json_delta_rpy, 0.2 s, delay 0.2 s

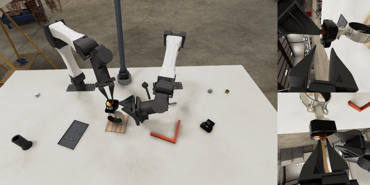R 341 -19 203, 67 29 -68, -38 92 1, 14. L 367 36 195, 5 -97 -24, 12 25 -96, 37. Camera 752 130 717, -66 -3 -75, 0 100 -3

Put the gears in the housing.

{"right": {"position": {"x": 0.0, "y": 0.1, "z": 0.0}, "grip": 0.35}, "left": {"position": {"x": 0.0, "y": 0.1, "z": 0.0}}}
